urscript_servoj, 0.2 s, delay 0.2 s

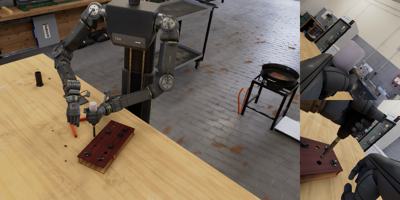R joints 34 33 -55 90 28 -37 22, 576 -98 880, 23 13 -97, 84 48 26, 2, tips 14 28 91, 15 50 92, 5 36 62, -9 34 56, -18 33 50. L joints 28 11 -56 74 -89 -31 -156, 610 -51 993, 55 -84 7, -83 -55 -13, 0, tips 30 -53 86, 17 -30 59, 5 -29 59, -7 -25 55, -18 -25 53. Torso joints 818. Base. Camera 1499 463 1787, -80 -18 -57, -27 96 8
servoj([0.5927, 0.5804, -0.9622, 1.5653, 0.4929, -0.6390, 0.3922]) # right
rq_move(247) # right
set_thumb([0.014, 0.028, 0.091]) # right
set_index([0.015, 0.050, 0.092]) # right
set_middle([0.005, 0.036, 0.062]) # right
set_ring([-0.009, 0.034, 0.056]) # right
set_little([-0.018, 0.033, 0.050]) # right
servoj([0.4935, 0.1909, -0.9740, 1.2887, -1.5449, -0.5373, -2.7143]) # left
rq_move(255) # left
set_thumb([0.030, -0.053, 0.086]) # left
set_index([0.017, -0.030, 0.059]) # left
set_middle([0.005, -0.029, 0.059]) # left
set_ring([-0.007, -0.025, 0.055]) # left
set_little([-0.018, -0.025, 0.053]) # left
set_torso([0.818])
set_base([0.000, 0.000, 0.0000])

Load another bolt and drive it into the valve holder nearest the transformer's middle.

servoj([0.5960, 0.5713, -0.9639, 1.5592, 0.4879, -0.6446, 0.3929]) # right
set_thumb([0.014, 0.029, 0.091]) # right
set_middle([0.005, 0.036, 0.061]) # right
set_ring([-0.009, 0.033, 0.055]) # right
servoj([0.4945, 0.1972, -0.9718, 1.2902, -1.5418, -0.5323, -2.7122]) # left
set_thumb([0.029, -0.055, 0.085]) # left
set_index([0.017, -0.039, 0.047]) # left
set_middle([0.004, -0.038, 0.049]) # left
set_ring([-0.009, -0.035, 0.043]) # left
set_little([-0.018, -0.033, 0.038]) # left
set_base([-0.018, -0.046, 0.0516])
